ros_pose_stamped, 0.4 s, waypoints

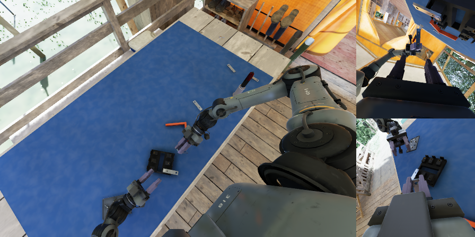R 278 -121 146, 0 89 -46, 91 -19 -37, 19. L 266 50 153, 1 -100 -3, 94 2 -33, 50. Base. Head -43 69. Camera 201 -39 865, 26 -25 -93, -69 -73 0
right_pose: {position: {x: 0.2775, y: -0.1214, z: 0.1461}, orientation: {x: -0.719, y: -0.462, z: -0.281, w: 0.436}}
right_gripper: {position: 0.0194}
left_pose: {position: {x: 0.2662, y: 0.0498, z: 0.1525}, orientation: {x: 0.410, y: 0.589, z: -0.567, w: 0.406}}
left_gripper: {position: 0.0496}
base: {forward: 0.0000, left: 0.0000, turn_left: 0.000}
head: {pan: -0.759, tilt: 1.200}

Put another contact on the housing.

right_pose: {position: {x: 0.2756, y: -0.0507, z: 0.1761}, orientation: {x: -0.637, y: -0.430, z: -0.360, w: 0.529}}
right_gripper: {position: 0.0084}
left_pose: {position: {x: 0.2677, y: 0.0485, z: 0.1525}, orientation: {x: 0.405, y: 0.581, z: -0.578, w: 0.405}}
base: {forward: 0.0000, left: 0.0001, turn_left: 0.000}
